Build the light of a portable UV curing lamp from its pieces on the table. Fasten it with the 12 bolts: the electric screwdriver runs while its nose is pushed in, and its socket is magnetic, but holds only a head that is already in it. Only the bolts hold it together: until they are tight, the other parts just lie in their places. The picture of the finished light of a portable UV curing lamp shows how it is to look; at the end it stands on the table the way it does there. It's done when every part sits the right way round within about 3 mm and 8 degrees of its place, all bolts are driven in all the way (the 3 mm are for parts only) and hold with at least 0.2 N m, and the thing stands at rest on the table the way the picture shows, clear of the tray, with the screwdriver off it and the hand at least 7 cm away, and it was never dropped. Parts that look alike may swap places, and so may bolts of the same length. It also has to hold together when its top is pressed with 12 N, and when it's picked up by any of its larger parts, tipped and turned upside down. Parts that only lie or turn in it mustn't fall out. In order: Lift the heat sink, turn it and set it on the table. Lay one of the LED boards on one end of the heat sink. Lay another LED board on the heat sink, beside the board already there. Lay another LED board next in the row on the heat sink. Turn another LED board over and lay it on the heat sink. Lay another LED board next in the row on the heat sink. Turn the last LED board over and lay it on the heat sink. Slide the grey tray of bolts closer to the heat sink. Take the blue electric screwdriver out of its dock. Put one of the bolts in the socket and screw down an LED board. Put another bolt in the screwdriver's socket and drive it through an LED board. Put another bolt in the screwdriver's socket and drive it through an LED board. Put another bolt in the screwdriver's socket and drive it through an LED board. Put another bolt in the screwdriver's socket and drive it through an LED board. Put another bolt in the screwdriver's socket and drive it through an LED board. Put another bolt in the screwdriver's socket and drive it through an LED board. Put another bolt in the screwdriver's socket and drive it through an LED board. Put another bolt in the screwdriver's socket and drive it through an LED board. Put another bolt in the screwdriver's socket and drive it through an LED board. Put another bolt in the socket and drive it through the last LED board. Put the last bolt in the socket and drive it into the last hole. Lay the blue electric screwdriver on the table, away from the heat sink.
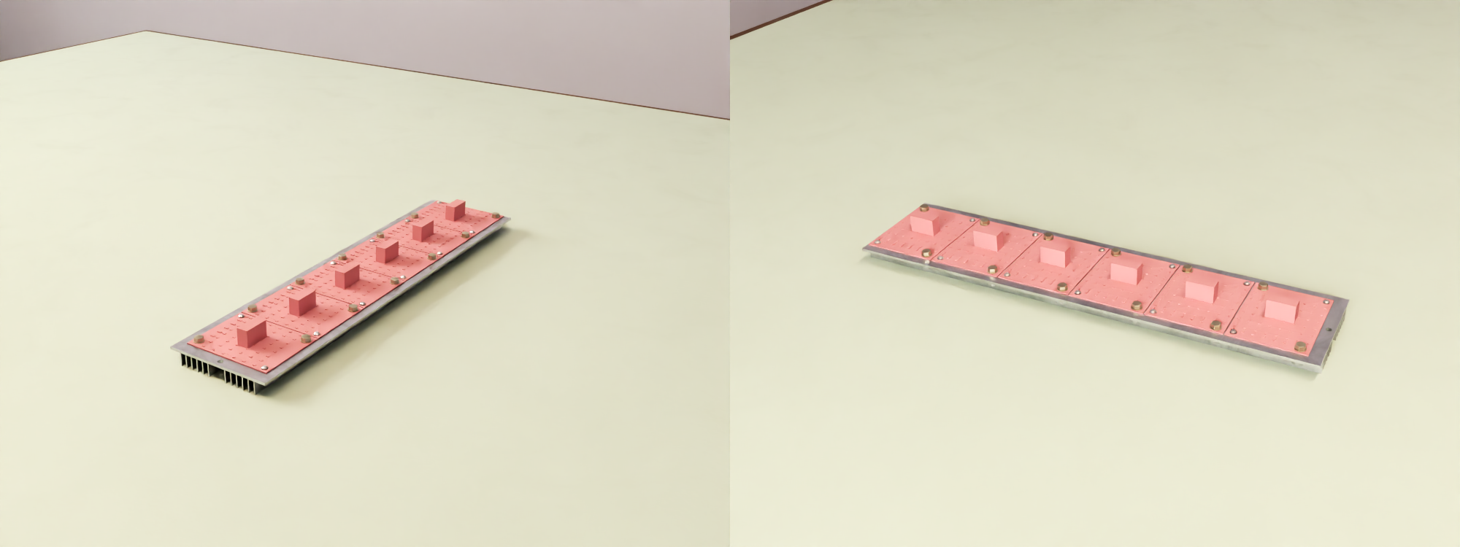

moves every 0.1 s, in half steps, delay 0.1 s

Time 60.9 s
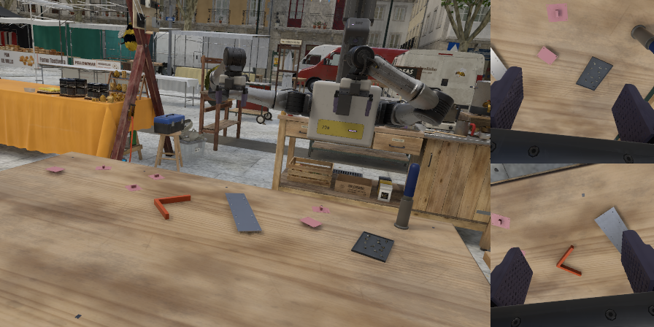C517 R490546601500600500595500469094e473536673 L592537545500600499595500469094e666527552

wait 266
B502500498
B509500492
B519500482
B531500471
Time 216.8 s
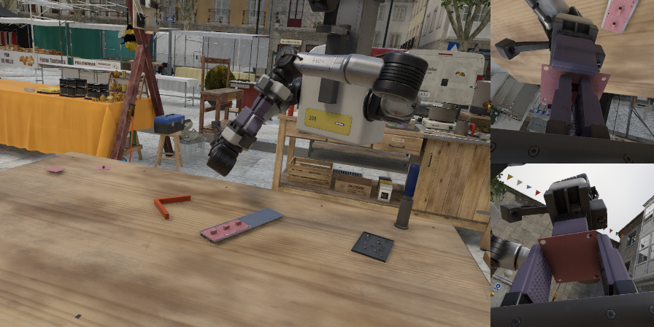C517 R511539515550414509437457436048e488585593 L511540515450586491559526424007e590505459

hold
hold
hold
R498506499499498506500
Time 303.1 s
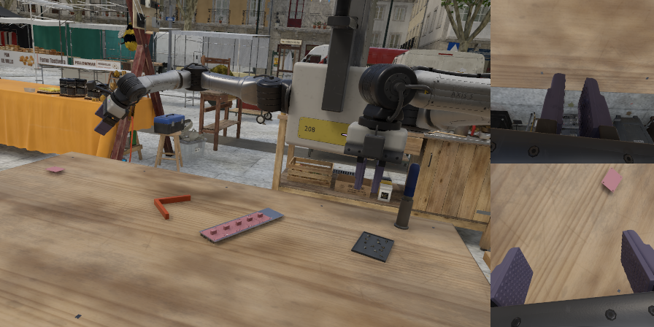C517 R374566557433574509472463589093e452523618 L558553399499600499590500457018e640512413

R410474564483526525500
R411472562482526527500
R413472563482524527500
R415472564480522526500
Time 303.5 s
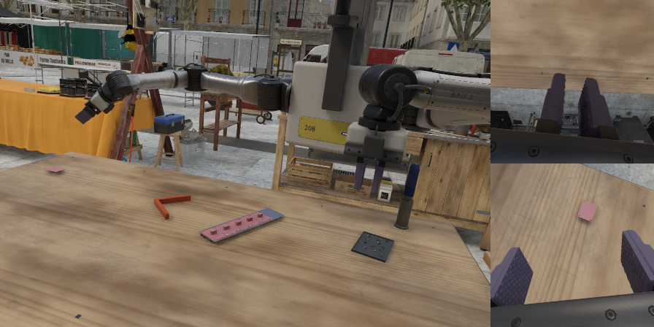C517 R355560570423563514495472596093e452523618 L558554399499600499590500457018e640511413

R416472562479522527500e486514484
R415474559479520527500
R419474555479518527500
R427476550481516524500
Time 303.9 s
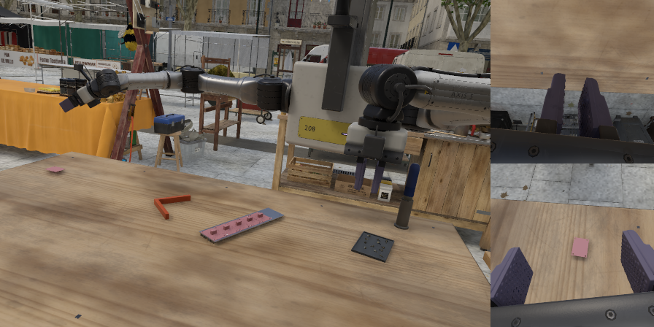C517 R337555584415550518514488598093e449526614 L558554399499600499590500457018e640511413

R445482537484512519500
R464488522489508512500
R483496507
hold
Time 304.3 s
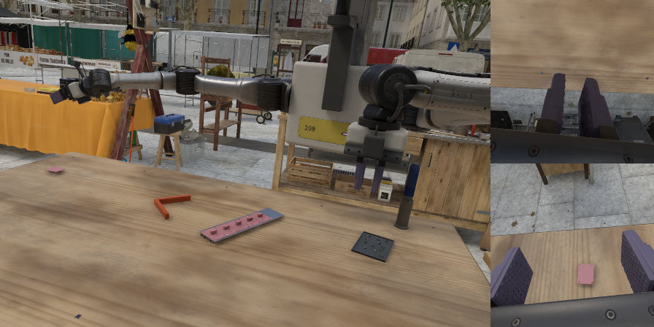C517 R327552591412542520522500597093e445527608 L558554399499600499590500457018e640511413

R499500497
hold
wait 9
R500502500 L500502500
R500508500e500510500 L500508500
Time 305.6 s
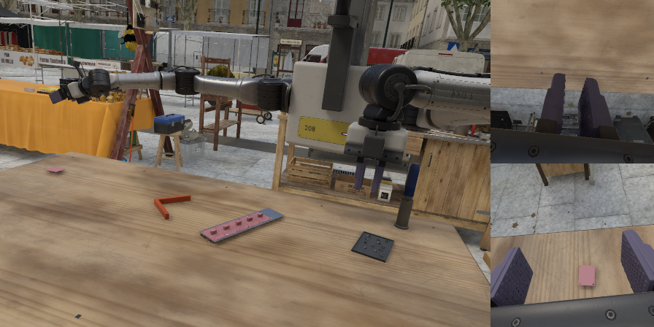C517 R327552590412542520522500597093e445527607 L558554399499600499590500457018e640511413

R500518500e500520500 L500518500
R500528500e500532500 L500528500
R500536500e500540500 L500536500
R500546500e500548500 L500546500e500546500
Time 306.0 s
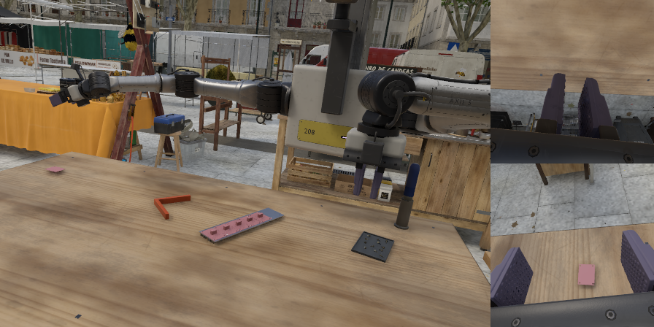C517 R327555590412542520522500597093e445530607 L558557399499600499590500457018e640515413

R500556500e502556501 L500554500e500554500
R500564500e502564501 L500564500e500562500
R500568500e500570500 L502570501e500570500
R500572500e502574501 L500572500e499574502
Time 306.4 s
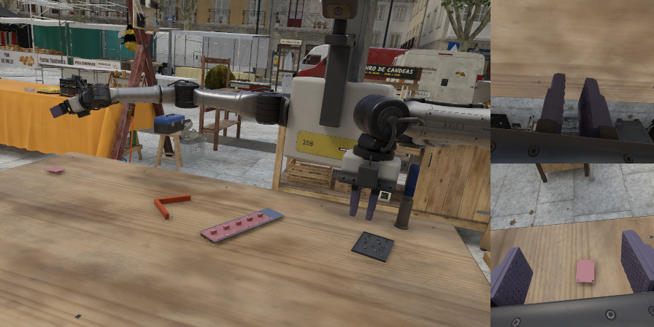C517 R327567590412542520522500597093e445542607 L558569399500600499590500457018e639526413

R500574500e502576501 L500574500e498576504
R500576500e501576503 L500576500e499578506
R500576500e501576503 L500576500e499578506
R502574501e501576503 L500576500e498576508
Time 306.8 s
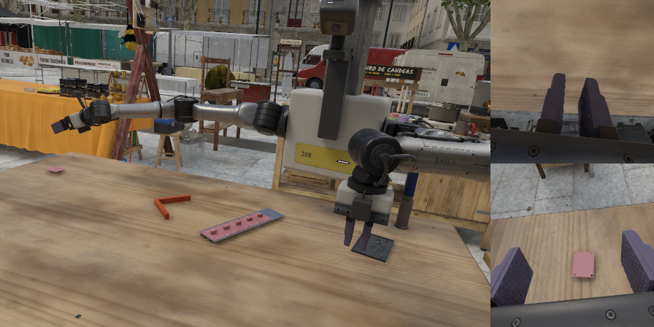C517 R327582590412542520522500598093e445557607 L558584399500600499590500457018e640542412

R500570500e500572504 L500570500e500570509
R500566500e498566504 L500564500e499566511
R500558500e497560505 L500558500e499560511
R500550500e499552506 L500550500e499552511
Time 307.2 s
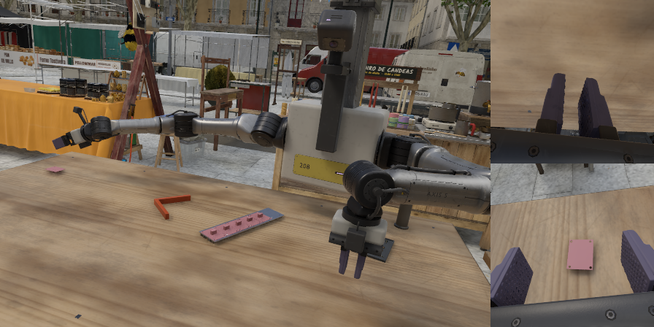C517 R327597590412542520522500598093e445572607 L558599399500600499590500457018e640556412

R500542500e497542505 L500540500e499542511
R500532500e497532505 L500530500e499530511
R498520499e497522505 L500520500e499520511
R498508499 L500510500e497512510
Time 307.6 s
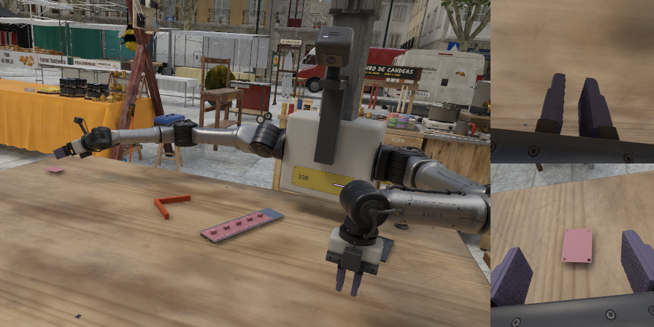C517 R327606591412542520522500597093e445581607 L558608399499600499590500457018e640565412

Re498502504
L500500500
hold
hold
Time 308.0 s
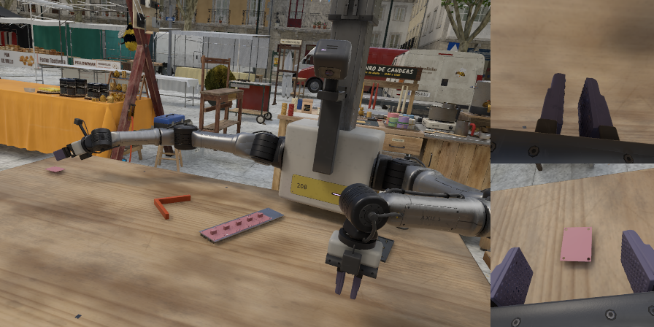C517 R327607591412542520522500598093e445583607 L558609399499600499590500457018e640567412

L500502500
hold
hold
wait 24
R497504501500502500472
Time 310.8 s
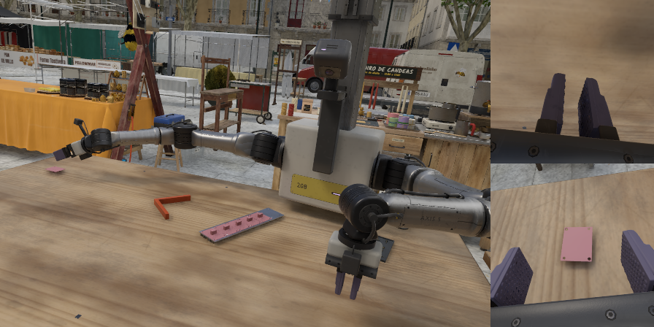C517 R327607590412542520522500597093e445583607 L558609399499600499590500457018e640567412

R490512502500506500500
R478524504500512500500
R463538506500518500500
R459544506502520501500
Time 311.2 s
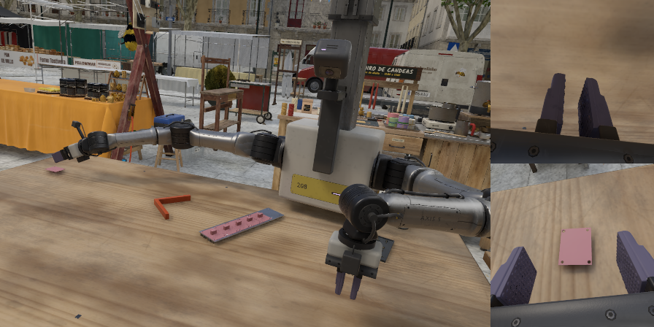C517 R324611591413542525528500596080e442581604 L559609399500600499590500457018e640567412

R464542504502516501500
R476540503500512500500
R487536502
R494528503
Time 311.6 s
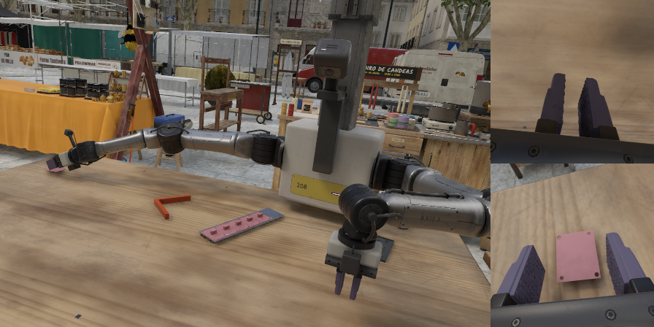C517 R317619592416542534538500593065e435580585 L558609399500600499590500457018e640567412

R497518505
R496510503
hold
hold
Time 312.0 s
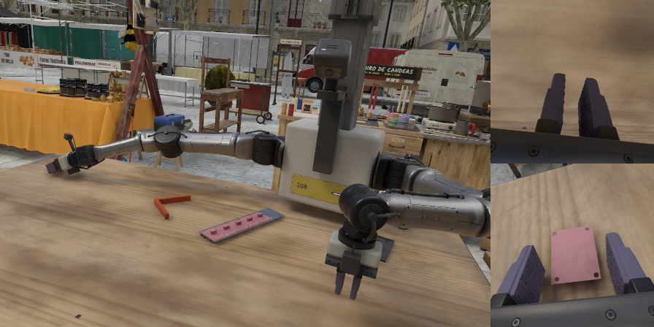C517 R316623593416542535538500593065e434583580 L558609399500600499590500457018e640567412

hold
R502500501500500500477
hold
R500500500
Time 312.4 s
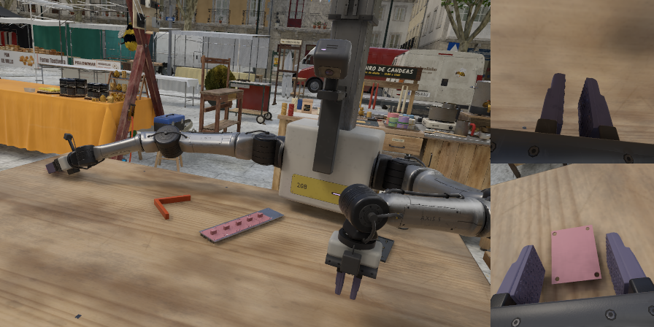C517 R316623592416542534538500593065e434583579 L558609399499600499590500457018e640567412

hold
hold
hold
hold
hold
R500500500500500500490
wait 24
R500498500 L500498500
R500490500 L500490500
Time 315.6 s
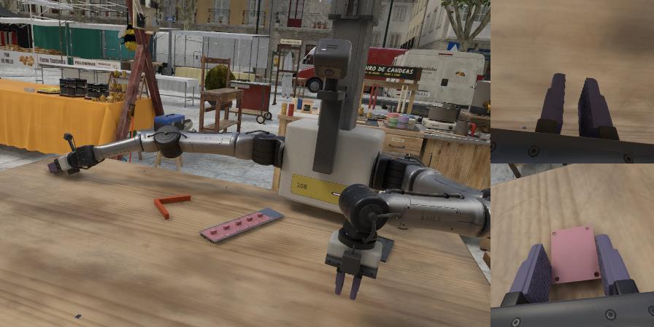C517 R316623592416542535538500593048e434583580 L558609399499600499590500457018e640567412

R500478500e500478500 L500478500e500476500
R500466500e499464497 L500466500e500462500
R500456500e499452497 L498456499e500452500
R500450500e501448498 L498450499e500450500
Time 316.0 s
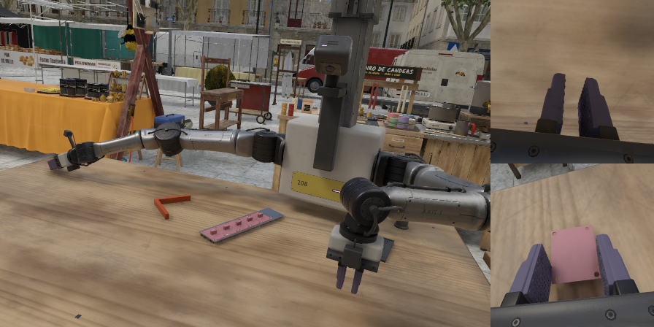C517 R316618593416542535538500593048e434579580 L558605399500600499590500457018e640563412

R500442500e500440500 L500440500e500440500
R500434500e501434498 L502434501e500434500
R500428500e501430498 L500430500e501428498
R501426498e501426498 L500426500e499426497
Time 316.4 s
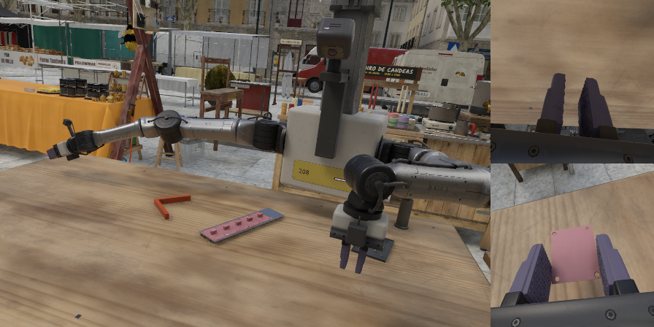C517 R316607593416542535538500592048e434567580 L559593399500600499590500457018e640551413

R501424498e501424498 L500422500e500422496
R500424500e500424496 L500424500e501422494
R502428501e499420493 L500428500e499424493
R502430501e500418491 L500430500e501428489
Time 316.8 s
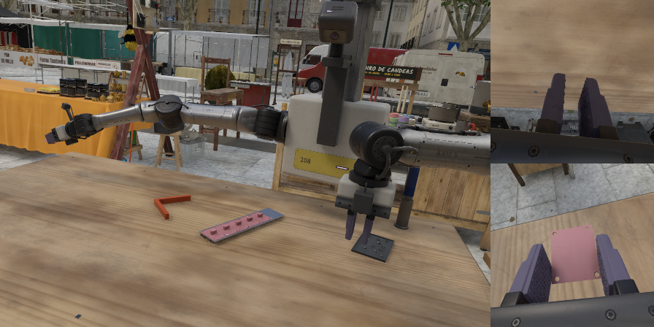C517 R316591592416542535538500592048e434553581 L558577399499600499590500457018e640535414

R502436501e499416488 L500436500e500434487
R501444503e498418486 L500442500e500440487
R502452501e497424485 L500452500e501448485
R502462501e497430485 L500462500e501456485
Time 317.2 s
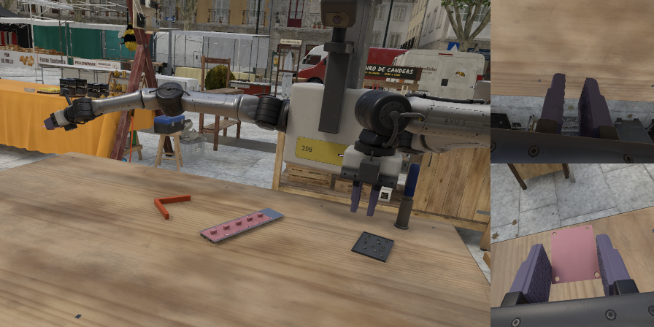C517 R316577592416542535539500592048e434541582 L558563399499600499590500457018e639522414

R502472501e497442485 L500472500e501468485
R502484501e498456486 L500484500e501480485
Re499472488 Le502490488
hold
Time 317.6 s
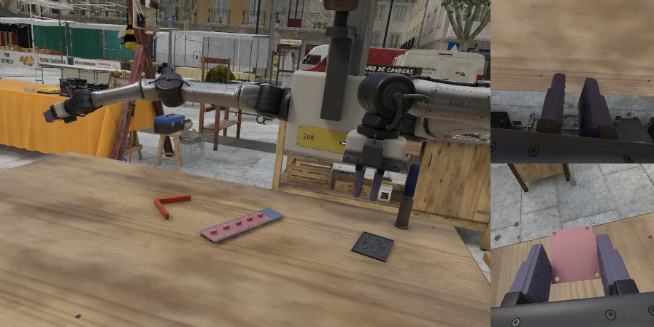C517 R316571592416542535538500592048e434533581 L558557399500600499590500457018e639515413

hold
hold
hold
hold
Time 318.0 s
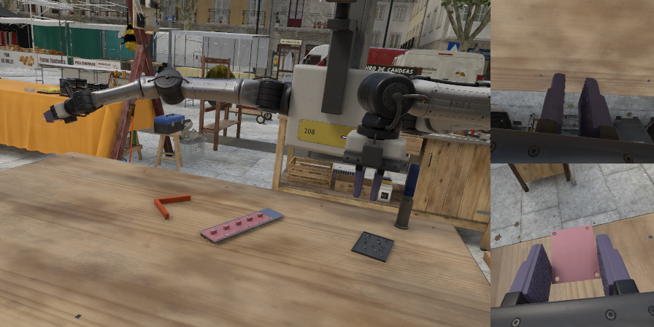C517 R316571592416542535538500592048e434531580 L559557399500600499590500457018e640515413

R500498500
B495500496
B484498486
B470494474
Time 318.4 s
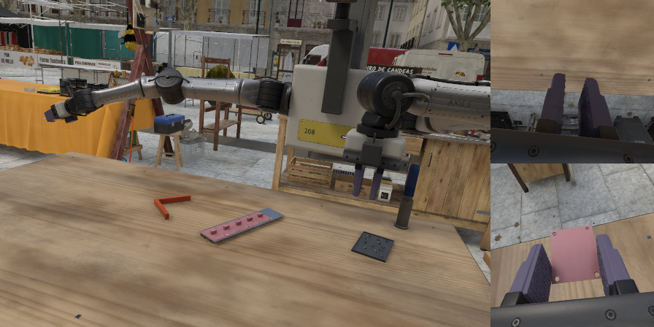C517 R317571594416542535539500592048e434531581 L558557400499600498590500456018e640515413

B457491462
B447489454
B441486448
B439483446
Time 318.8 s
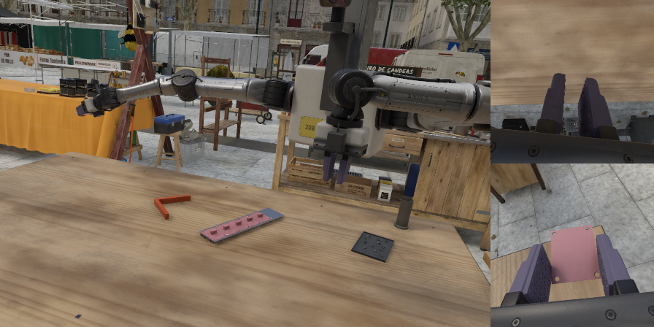C517 R330571643421542545549500587048e444531611 L548557422499600499584500446018e631515424

B442481448
B448481453
B458483460
B470486471
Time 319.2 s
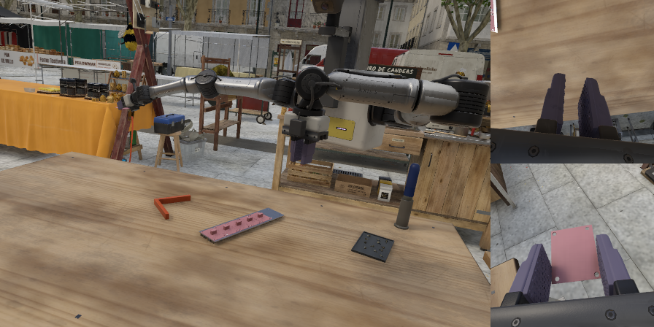C517 R353570704428542555561500579048e462531656 L536557454499600499576500435018e619515443

B483491483
hold
hold
hold
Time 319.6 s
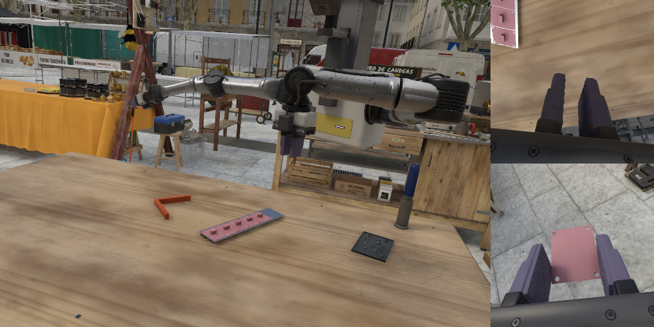C517 R361570721430542558564500577048e469531673 L532557463499600499573500431018e614515451

hold
hold
hold
hold
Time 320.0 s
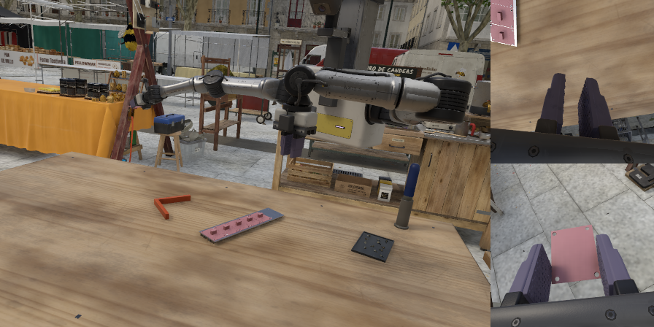C517 R360571720430542559564500577048e469531672 L532557462499600499573500431018e614515450

hold
hold
hold
hold
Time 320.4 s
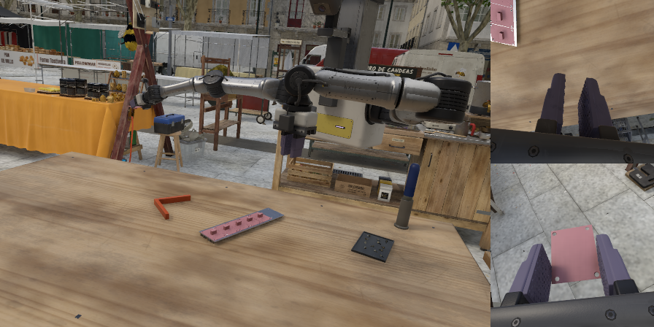C517 R360571720430542558564500577048e469531672 L532557462499600499573500431018e614515451

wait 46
R502500496 L499500502500500500540
R510502485495500497500 L497498514503500504540
R522504471490498493500 L494496533508502506540
R539504446483498489500 L489494555514504512540
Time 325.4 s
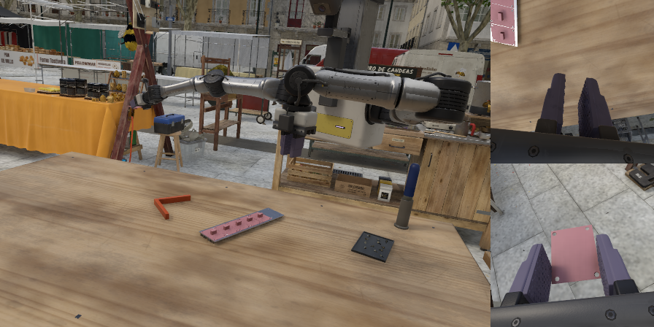C517 R361571719431543558564500577048e470530674 L532557463498600499573501431018e614515451

R554502427478496486500 L485494576518504518537
R561498413473494483500e562534571 L482492590522504523500
R565498410472494481500e550526551 L480492598524506524500
R565502405473496479500 L479490602524506524500
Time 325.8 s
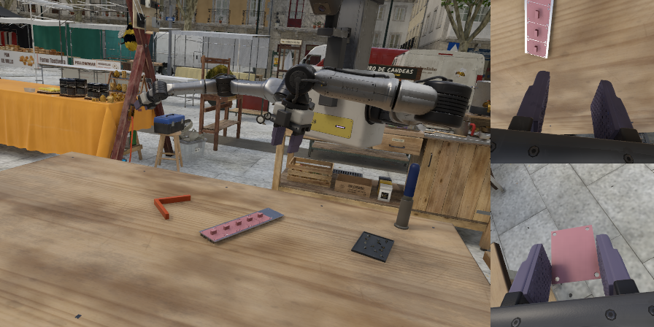C517 R371571705434557549563505578048e482534690 L529555478487598511570518431050e614517450

R569508407473496479500 L479492602524506524500
R568506405473496479500 L484488595522506523500
R569506403471496478500 L487488586520504522500
R565504401472498476500 L487488563514504516500
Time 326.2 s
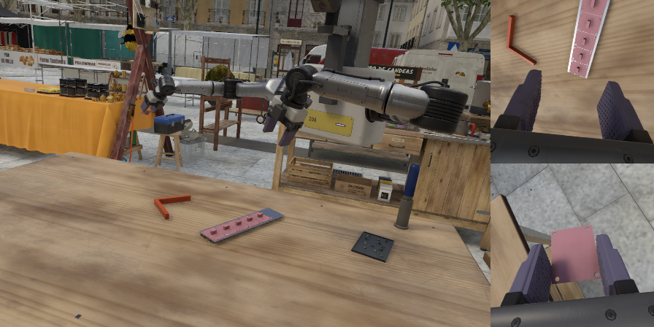C517 R385571686442574535562512578048e489538696 L525553498471592527562539432060e612521450

R564504403472498476500 L490492540511502510500
R563506404472498476500 L494496520
R568506405472498476500
R570506405472496476500
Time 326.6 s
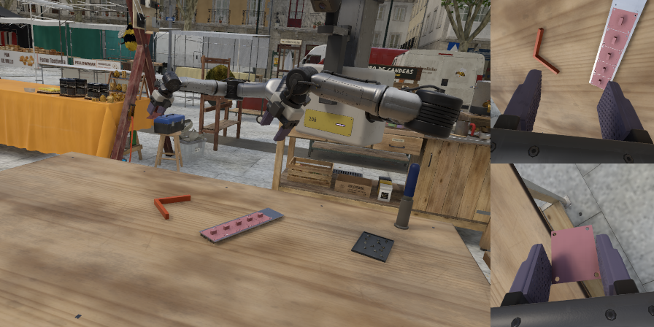C517 R399572666454587518563517576048e491538697 L523551508464587535557550435060e610523450

R571504404474496477500
R571502402474498477500e495502497
R570500401473498474500 Le502496501
R569498403473498474500
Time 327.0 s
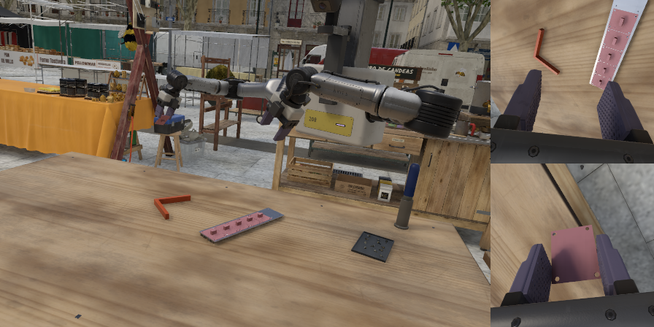C517 R413572646468595500564522574048e491538698 L523551508464587535557550435060e610523450

R566496404473498474500
R566498404474498475500
R569500403475498474500
R571500404475498474500
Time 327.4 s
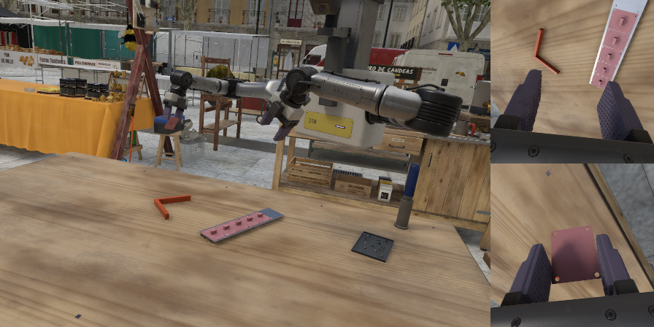C517 R427571627484597482567524570048e488537696 L523551508464587535558550435060e610522451

R570500405474498473500
R568500405474498473500
R569502403474498473500
R571502404475498474500
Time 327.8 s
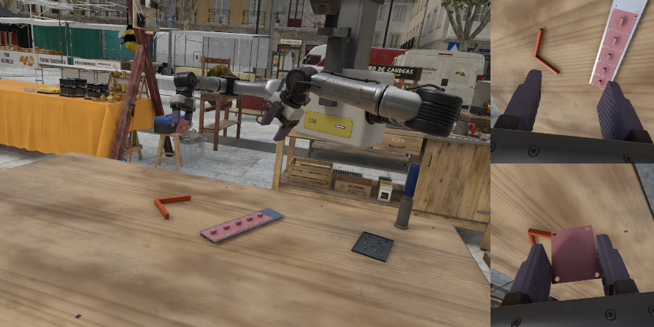C517 R442571607502594465570523567048e484533692 L523551508465587535557550435060e610522451

R571500404475498474500
R569496403475498474500
R566494404475498474500
R569492403476496472500e463474454
